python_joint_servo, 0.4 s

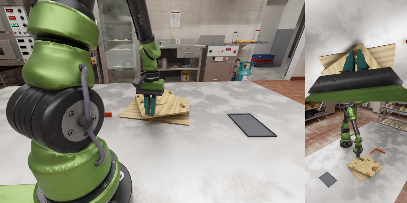R joints 28 20 6 123 -16 46 -15, 303 -126 49, -5 2 -100, 27 96 0, 12. Camera -174 -122 314, 90 -2 -43, -3 -100 -1
arm.servo_j([0.488, 0.349, 0.110, 2.151, -0.278, 0.810, -0.270])
arm.gripper.move(0.012)

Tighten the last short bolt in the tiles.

arm.servo_j([0.526, 0.351, 0.156, 2.153, -0.323, 0.807, -0.501])
